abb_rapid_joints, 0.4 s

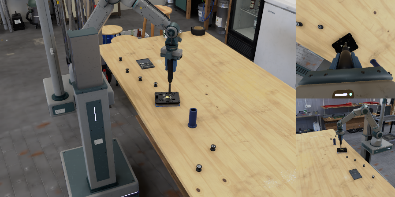R joints 96 29 -24 100 13 55 -77, -147 -458 205, 0 2 -100, -74 -68 -1, 35. Torso joints 496. Base. Camera -1564 210 1006, 79 -30 -54, -36 -93 -1
MoveAbsJ [95.7,28.7,-24.1,100.1,13.2,55.2,-77.5], vmax, fine, tool0;
g_MoveTo 34.5;
Set_torso [495.6];
Set_base [0.0,0.0,0.0];

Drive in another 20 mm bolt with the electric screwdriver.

MoveAbsJ [96.1,28.8,-23.8,100.8,13.8,53.9,-77.9], vmax, fine, tool0;
g_MoveTo 24.6;
Set_base [0.0,-0.1,0.0];
